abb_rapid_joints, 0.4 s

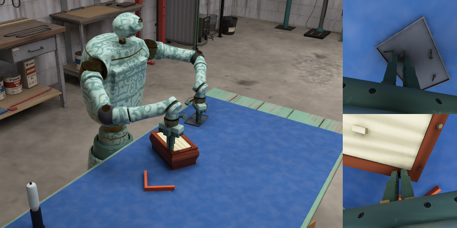R joints 78 35 -64 84 112 -125 -4, 572 -231 113, 1 -2 -100, 100 1 1, 6. L joints 83 51 -96 108 99 -89 138, 458 238 18, 0 0 -100, -78 62 0, 12. Torso joints 259. Base. Camera 1428 -1550 1087, -48 75 -45, 83 55 2
T_ROB_R: MoveAbsJ [77.9,35.1,-63.8,84.0,112.2,-125.0,-4.1], vmax, fine, tool0;
T_ROB_R: g_MoveTo 6.3;
T_ROB_L: MoveAbsJ [83.5,50.8,-95.9,108.4,99.2,-89.5,138.4], vmax, fine, tool0;
T_ROB_L: g_MoveTo 12.0;
Set_torso [259.3];
Set_base [0.0,0.0,0.0];

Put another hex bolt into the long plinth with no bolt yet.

T_ROB_R: MoveAbsJ [77.8,34.9,-63.8,83.5,112.1,-124.9,-4.4], vmax, fine, tool0;
T_ROB_R: g_MoveTo 6.0;
T_ROB_L: MoveAbsJ [83.4,50.6,-95.9,108.2,99.1,-89.4,138.5], vmax, fine, tool0;
